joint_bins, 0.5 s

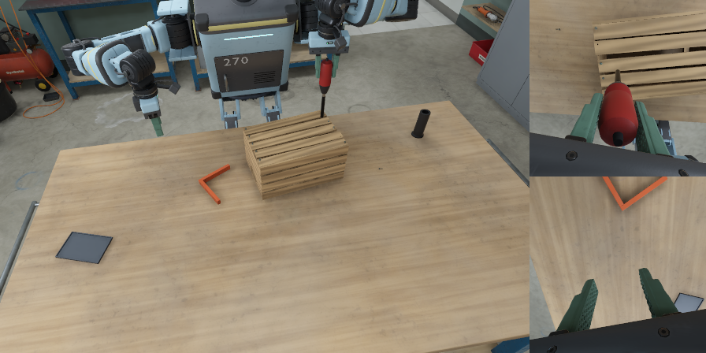R joints 119 66 -81 117 97 -100 -48, 430 -328 267, 0 0 -100, 99 16 0, 52. L joints 139 47 -86 113 114 -103 60, 414 209 377, 0 0 -100, -15 -99 0, 37. Torso joints 426. Base. Camera 1331 -89 931, -68 7 -73, 14 99 -4

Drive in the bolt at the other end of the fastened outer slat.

128 128 128 128 128 128 128 120 131 68 123 120 133 152 175 63 128 128 128 128
